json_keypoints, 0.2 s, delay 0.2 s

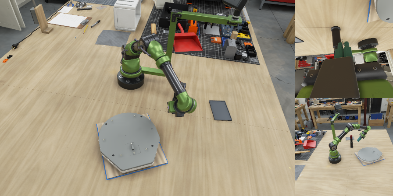R 296 284 129, -60 -19 -77, 31 -95 0, 6. Camera 1027 251 896, -70 -10 -70, -18 98 5
{"arm": {"points": [368.6, 307.1, 221.9, 292.1, 296.5, 129.1, 300.0, 271.9, 129.0]}}

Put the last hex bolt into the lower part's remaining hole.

{"arm": {"points": [417.9, 204.1, 193.9, 337.5, 244.9, 113.9, 329.4, 221.3, 113.8]}}
